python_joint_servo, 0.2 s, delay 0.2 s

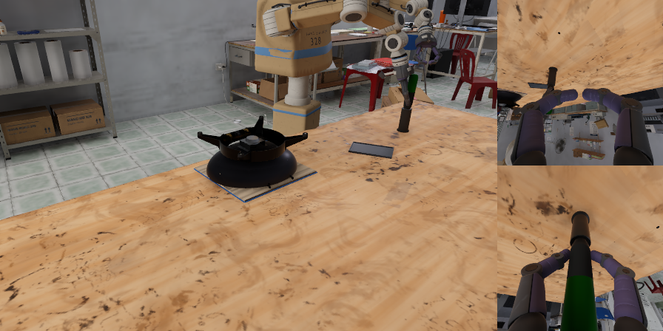R joints 107 -3 -119 73 -58 5 69, 515 -56 128, 32 7 -94, -18 98 1, 26, tips 0 -22 145, 0 22 146. L joints 115 50 -119 92 -37 24 -6, 519 243 222, 32 -56 -77, 87 50 0, 5, tips 0 11 130, 0 -11 130. Torso joints 463. Base. Camera 789 -1618 542, -50 75 -43, 83 55 0
right.servo_j([1.873, -0.051, -2.069, 1.277, -1.009, 0.092, 1.204])
right.gripper.move(0.026)
right.move_thumb(0.000, -0.022, 0.145)
right.move_index(0.000, 0.022, 0.146)
left.servo_j([2.015, 0.872, -2.079, 1.607, -0.654, 0.420, -0.107])
left.gripper.move(0.005)
left.move_thumb(0.000, 0.011, 0.130)
left.move_index(0.000, -0.011, 0.130)
torso.move(0.463)
base.move(0.000, 0.000, 0.000)

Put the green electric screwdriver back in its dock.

right.servo_j([1.872, -0.050, -2.070, 1.278, -1.010, 0.089, 1.204])
right.gripper.move(0.012)
right.move_thumb(0.000, -0.012, 0.142)
right.move_index(0.000, 0.007, 0.141)
left.servo_j([2.015, 0.872, -2.079, 1.608, -0.654, 0.419, -0.106])
left.gripper.move(0.006)
